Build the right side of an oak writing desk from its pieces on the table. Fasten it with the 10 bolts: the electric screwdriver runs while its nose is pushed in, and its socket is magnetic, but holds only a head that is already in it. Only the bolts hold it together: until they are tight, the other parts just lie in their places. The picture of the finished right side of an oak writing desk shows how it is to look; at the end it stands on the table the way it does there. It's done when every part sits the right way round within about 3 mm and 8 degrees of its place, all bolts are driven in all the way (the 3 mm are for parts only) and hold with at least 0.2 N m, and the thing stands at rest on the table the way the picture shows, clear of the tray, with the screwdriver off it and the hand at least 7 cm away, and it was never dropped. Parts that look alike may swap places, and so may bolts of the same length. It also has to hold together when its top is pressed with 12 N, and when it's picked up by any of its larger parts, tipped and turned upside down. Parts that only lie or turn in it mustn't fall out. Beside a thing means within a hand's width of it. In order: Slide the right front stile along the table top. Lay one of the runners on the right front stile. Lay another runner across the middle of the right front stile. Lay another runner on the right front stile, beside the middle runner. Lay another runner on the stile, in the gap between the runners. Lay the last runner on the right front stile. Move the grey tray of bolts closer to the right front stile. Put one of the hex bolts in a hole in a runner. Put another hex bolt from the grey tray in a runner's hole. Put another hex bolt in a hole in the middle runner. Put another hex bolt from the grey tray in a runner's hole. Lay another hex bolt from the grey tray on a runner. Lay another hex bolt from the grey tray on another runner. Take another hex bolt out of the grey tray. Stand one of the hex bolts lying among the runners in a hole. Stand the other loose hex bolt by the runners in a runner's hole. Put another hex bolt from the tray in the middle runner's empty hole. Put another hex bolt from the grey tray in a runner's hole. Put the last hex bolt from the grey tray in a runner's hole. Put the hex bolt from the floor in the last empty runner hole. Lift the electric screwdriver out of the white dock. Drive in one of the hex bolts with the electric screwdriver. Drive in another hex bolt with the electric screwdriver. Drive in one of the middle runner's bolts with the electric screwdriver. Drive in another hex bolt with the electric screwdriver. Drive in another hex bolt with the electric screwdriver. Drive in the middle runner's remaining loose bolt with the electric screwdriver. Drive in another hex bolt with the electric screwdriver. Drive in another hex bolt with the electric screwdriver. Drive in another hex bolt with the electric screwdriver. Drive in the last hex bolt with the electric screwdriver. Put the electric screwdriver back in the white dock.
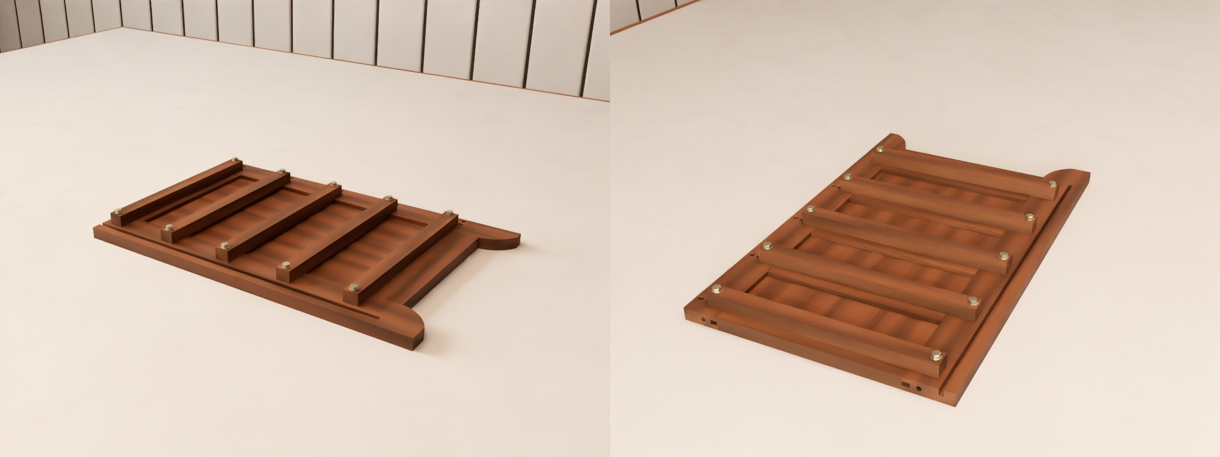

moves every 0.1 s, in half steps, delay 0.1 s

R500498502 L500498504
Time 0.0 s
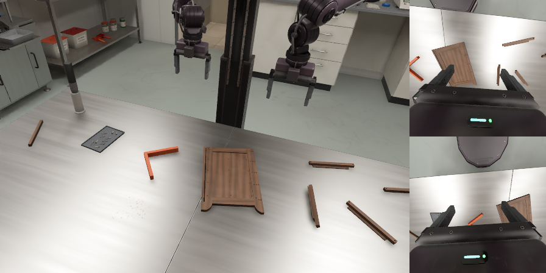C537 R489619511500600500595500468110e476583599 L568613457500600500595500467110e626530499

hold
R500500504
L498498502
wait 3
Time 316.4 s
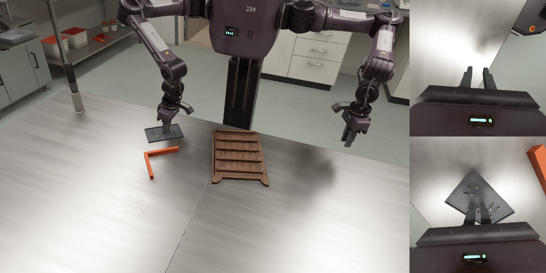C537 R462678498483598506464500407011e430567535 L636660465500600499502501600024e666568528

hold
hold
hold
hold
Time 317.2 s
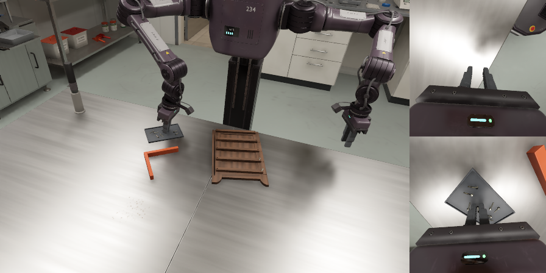C537 R463678498483598506464500407006e431567535 L636660465500600499502501600024e666568528

hold
hold
hold
hold
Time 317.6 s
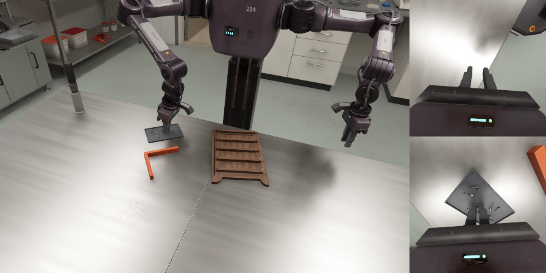C537 R463678498483598506464500407006e430567535 L636660465500600499502501600024e666568528

hold
hold
hold
hold
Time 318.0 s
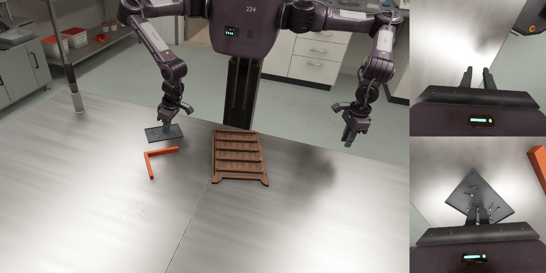C537 R463678498483598506464500407006e430567535 L636660465500600499502501600024e666568528

hold
hold
hold
hold
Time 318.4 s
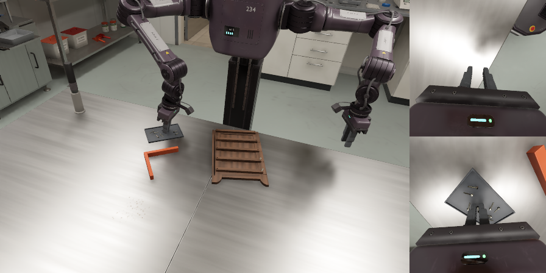C537 R463678498483598506464500407006e430567535 L636660465500600499502501600024e666568528

hold
hold
hold
hold
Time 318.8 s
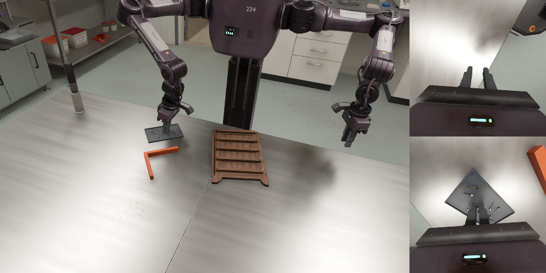C537 R463678498483598506464500407006e430567535 L636660465500600499502501600024e666568528

hold
hold
hold
hold
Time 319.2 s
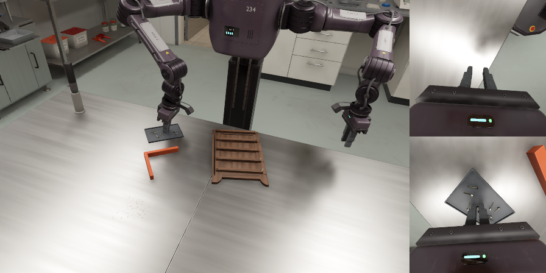C537 R463678498483598506464500407006e430567535 L636660465500600499502501600024e666568528

hold
hold
hold
hold
